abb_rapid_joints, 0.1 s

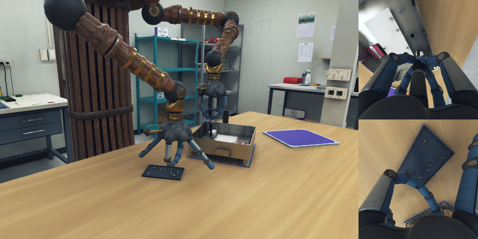R joints 27 78 -126 94 73 -56 -37, 598 -88 793, 0 0 -100, -40 91 0, 10, tips 0 -15 163, 145 0 159, 0 15 163, -146 0 157. L joints 56 90 -126 123 68 -61 118, 502 270 912, 0 1 -100, -71 -71 0, 22, tips 0 20 178, 20 -2 177, -4 -22 177, -22 3 177. Torso joints 458. Base. Camera 1220 -706 1198, -67 70 -25, 72 70 1
T_ROB_R: MoveAbsJ [26.6,78.3,-126.3,94.3,72.7,-55.5,-36.8], vmax, fine, tool0;
T_ROB_R: g_MoveTo 10.4;
T_ROB_R: Set_thumb [0.0,-15.2,162.9];
T_ROB_R: Set_index [144.6,0.1,159.0];
T_ROB_R: Set_middle [0.4,14.8,163.0];
T_ROB_R: Set_ring [-146.2,0.1,157.3];
T_ROB_L: MoveAbsJ [56.5,89.7,-125.7,123.2,67.9,-61.2,117.8], vmax, fine, tool0;
T_ROB_L: g_MoveTo 22.0;
T_ROB_L: Set_thumb [0.0,20.1,177.7];
T_ROB_L: Set_index [19.9,-2.0,176.9];
T_ROB_L: Set_middle [-3.7,-21.6,176.9];
T_ROB_L: Set_ring [-21.9,2.7,177.3];
Set_torso [457.5];
Set_base [0.0,0.0,0.0];

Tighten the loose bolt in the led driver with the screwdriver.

T_ROB_R: MoveAbsJ [26.6,78.4,-126.2,94.2,72.8,-55.6,-36.9], vmax, fine, tool0;
T_ROB_R: g_MoveTo 10.3;
T_ROB_R: Set_thumb [0.0,-14.9,163.0];
T_ROB_R: Set_index [146.4,0.0,157.6];
T_ROB_R: Set_middle [0.4,14.9,162.9];
T_ROB_R: Set_ring [-146.4,0.2,157.6];
T_ROB_L: MoveAbsJ [56.2,89.0,-126.4,122.6,67.0,-61.0,117.9], vmax, fine, tool0;
T_ROB_L: g_MoveTo 7.1;
T_ROB_L: Set_thumb [0.0,-4.1,161.7];
T_ROB_L: Set_index [-12.7,0.5,154.1];
T_ROB_L: Set_middle [0.1,11.3,154.6];
T_ROB_L: Set_ring [12.3,0.6,154.4];
Set_torso [456.6];
Set_base [0.0,-0.1,0.0];
